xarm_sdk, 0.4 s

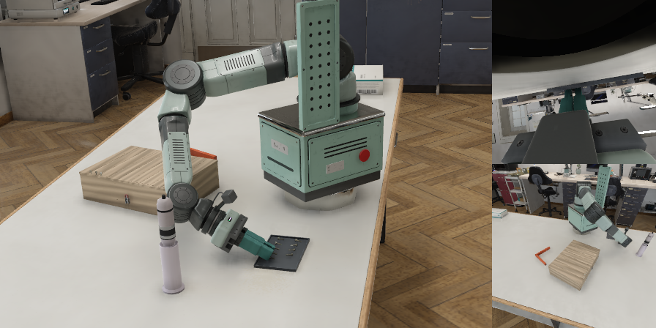R -210 303 23, -63 -62 -47, 70 -71 0, 6. Camera -1368 1002 772, 81 -46 -37, -51 -86 -5
arm.set_servo_cartesian([-209.8, 303.0, 22.9, 179.7, 61.8, 44.1])
arm.set_gripper_position(56)

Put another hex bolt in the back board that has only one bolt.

arm.set_servo_cartesian([-208.1, 304.5, 39.5, 179.8, 61.8, 44.1])
arm.set_gripper_position(1)
